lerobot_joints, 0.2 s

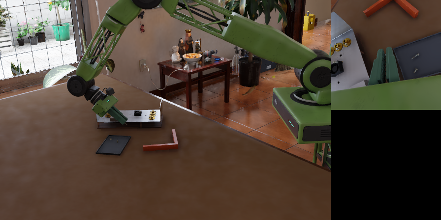R joints 6 59 87 10 84 7, 790 -37 56, -73 25 -64, 33 94 0, 5. Torso joints 632. Base. Camera 624 1420 725, 0 -92 -39, -100 1 -4
{"j1.pos": 6.2, "j2.pos": 59.2, "j3.pos": 87.0, "j4.pos": 9.8, "j5.pos": 83.6, "j6.pos": 7.4, "grip.pos": 5, "t1.pos": 631.8, "forward.pos": 0.0, "left.pos": 0.0, "turn_left.pos": 0.0}

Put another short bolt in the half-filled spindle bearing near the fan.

{"j1.pos": 8.0, "j2.pos": 56.2, "j3.pos": 92.3, "j4.pos": 13.3, "j5.pos": 75.0, "j6.pos": 10.0, "grip.pos": 0, "t1.pos": 631.7, "forward.pos": 0.0, "left.pos": 0.0, "turn_left.pos": 0.0}
